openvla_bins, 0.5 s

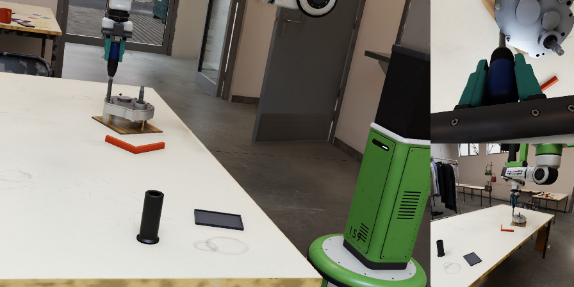R -336 -285 1979, -17 95 26, 95 9 29, 34. Base. Camera 553, 17 -95 -27

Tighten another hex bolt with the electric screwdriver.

128 129 128 128 128 128 0 128 128 128
